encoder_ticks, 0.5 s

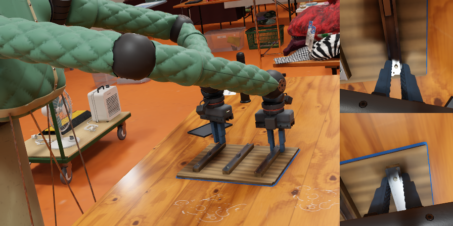R joints 78 -1 -109 60 -91 67 -20, 847 202 24, 0 0 -100, 99 -12 0, 21. L joints 59 52 -85 112 64 -79 -54, 649 233 40, 1 0 -100, -89 45 0, 16. Torso joints 762. Camera 1191 -1274 635, -41 87 -29, 91 38 -15
2941,2037,804,2733,1010,2812,1822,21,2718,2639,1076,3327,2773,1153,1434,16,762

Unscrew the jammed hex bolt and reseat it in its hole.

2940,2037,804,2733,1010,2812,1825,0,2720,2638,1074,3327,2772,1148,1428,0,762
